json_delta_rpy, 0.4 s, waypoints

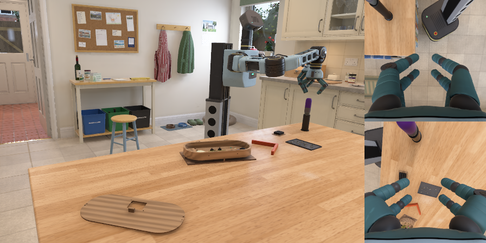R 486 -127 1007, 0 -1 -100, 99 -15 1, 53, tips 18 -35 118, 19 35 118, -19 34 118, -19 -35 118. L 403 292 1012, -17 -30 -94, -86 50 0, 24, tips 18 20 131, 19 -20 131, -19 -20 131, -19 20 131. Base. Camera 580 -1845 1228, -45 86 -25, 88 47 2

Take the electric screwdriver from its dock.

{"right": {"position": {"x": -12.8, "y": 136.3, "z": 0.3}, "rotation": {"roll": 0.5, "pitch": 0.1, "yaw": 3.6}, "thumb": {"thumb_x": 0.3, "thumb_y": -1.0, "thumb_z": -0.2}, "index": {"index_x": 0.0, "index_y": 0.7, "index_z": 0.0}, "middle": {"middle_x": 0.0, "middle_y": 0.7, "middle_z": 0.1}, "ring": {"ring_x": 0.0, "ring_y": -0.7, "ring_z": 0.0}}, "left": {"position": {"x": 0.1, "y": 0.6, "z": -0.2}, "index": {"index_x": 0.0, "index_y": -0.7, "index_z": -0.1}, "middle": {"middle_x": 0.0, "middle_y": -0.1, "middle_z": 0.0}, "ring": {"ring_x": 0.0, "ring_y": 0.0, "ring_z": -0.2}}}
